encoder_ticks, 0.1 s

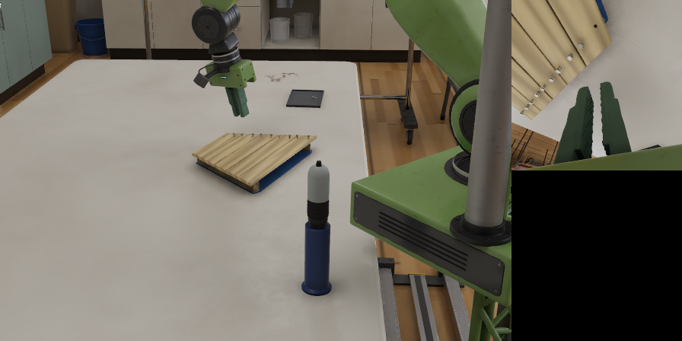R joints -10 42 118 -25 28 109, 727 66 829, -7 -21 -97, 97 23 -12, 11. Torso joints 619. Base. Camera -607 980 1381, 75 -53 -39, -59 -81 -2
1938,2525,3395,1767,2369,3285,11,619,0,0,2048

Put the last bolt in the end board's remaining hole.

1972,2532,3362,1853,2414,3092,11,619,0,0,2048
